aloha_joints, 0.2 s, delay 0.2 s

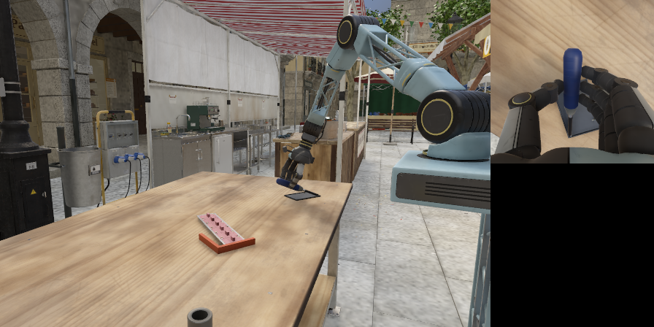R joints 39 50 -1 95 39 38 -23, 680 -384 834, 28 25 -93, 67 -74 0, 25, tips 0 -26 175, 30 22 178, 0 22 178, -30 22 178. Torso joints 515. Base. Camera 82 1012 1177, 51 -84 -16, -86 -52 0
[0.681, 0.868, -0.019, 1.665, 0.673, 0.666, -0.406, 0.16, 0.000, -0.026, 0.175, 0.030, 0.022, 0.178, 0.000, 0.022, 0.178, -0.030, 0.022, 0.178, 0.515, 0.000, 0.000, 0.000]

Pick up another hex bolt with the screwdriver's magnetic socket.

[0.691, 0.871, -0.017, 1.667, 0.673, 0.666, -0.416, 0.07, 0.000, -0.001, 0.164, 0.030, 0.010, 0.174, 0.000, 0.009, 0.173, -0.030, 0.005, 0.172, 0.516, 0.000, 0.000, 0.001]
